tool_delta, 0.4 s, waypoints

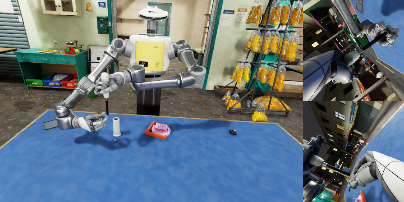R -203 445 734, 88 -21 43, 45 7 -89, 0, tips 19 46 122, 20 56 123, 7 48 72, -11 45 64. L -213 290 671, -25 9 -96, 96 -11 -26, 0, tips 19 -51 133, 17 -65 134, 7 -41 79, -10 -36 73. Base. Camera 628, 2 43 90, 100 -5 0

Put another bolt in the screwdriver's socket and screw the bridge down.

R500500500500500500500t500504499i501496498m500499501r500500502 L500500500500501500500t500497499i500502500m500498495r500495493 B500500500
